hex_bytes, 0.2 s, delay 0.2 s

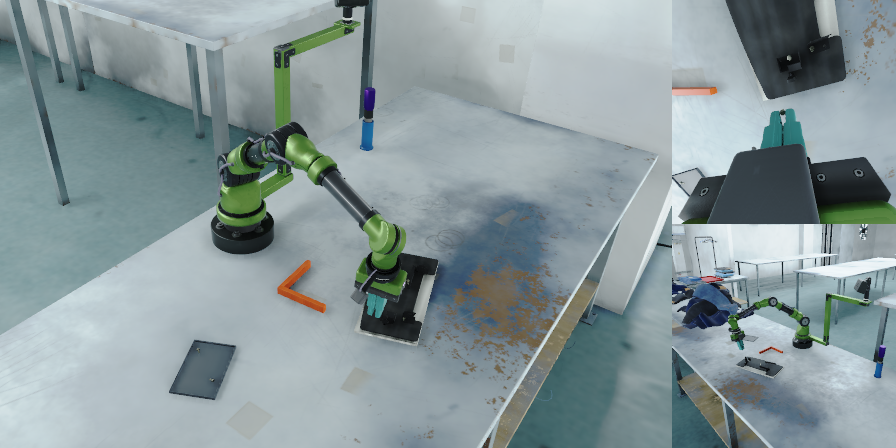R 111 907 1008, -3 98 19, 92 10 -38, 6. Camera 1005, 2 56 83, 100 -3 0

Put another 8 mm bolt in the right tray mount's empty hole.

8CA98F8AC7D774D5D3FFD
